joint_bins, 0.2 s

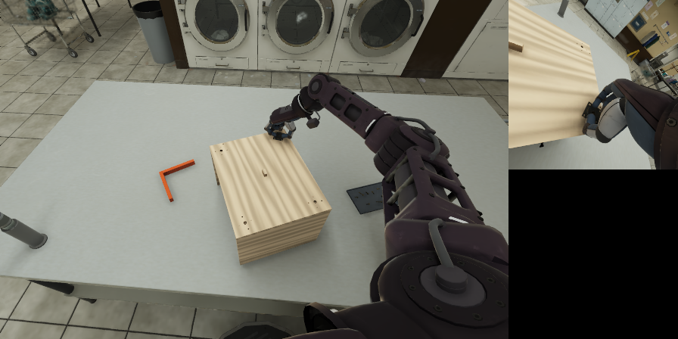R joints 56 52 -54 59 98 -62 -54, 569 -337 196, 0 -1 -100, 68 73 0, 7, tips 14 26 89, 15 54 91, 6 37 56, -9 35 49, -18 34 45. Torso joints 755. Base. Head -26 51. Camera 119 -36 710, 56 -27 -78, -44 -90 0

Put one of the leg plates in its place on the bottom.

127 128 128 127 128 128 127 15 129 127 129 128 129 128 128 128 128 128 128 129 128 128 128 128 128 128 128 128 128
